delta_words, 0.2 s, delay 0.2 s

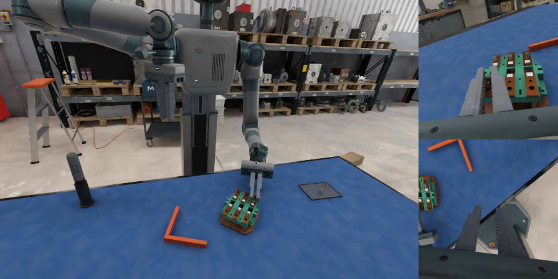R -132 213 600, 1 100 0, -82 0 58, 24. L 183 482 525, -24 21 -95, -96 7 26, 11. Base. Camera 551, 2 44 90, 100 -4 0

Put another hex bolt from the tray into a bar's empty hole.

R right 0 L left 2 down 6 away 2 close 10 B500500500
